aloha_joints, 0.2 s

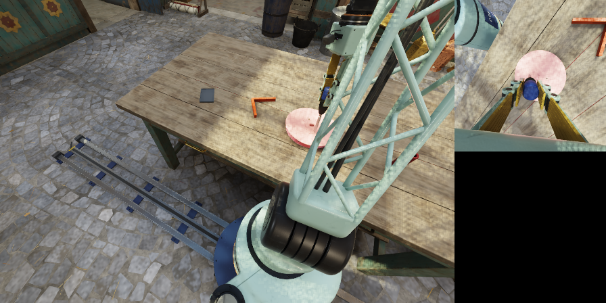R joints 53 23 118 -7 53 71, 329 -459 195, -23 13 -97, 85 -46 -26, 36. Torso joints 6. Base. Camera 42 173 664, 48 -29 -83, -51 -86 0
[0.931, 0.393, 2.062, -0.126, 0.923, 1.233, 0.21, 0.006, 0.000, 0.000, 0.000]

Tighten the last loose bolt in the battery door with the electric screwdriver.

[0.960, 0.338, 2.136, -0.101, 0.821, 1.191, 0.08, 0.006, 0.000, 0.000, 0.000]
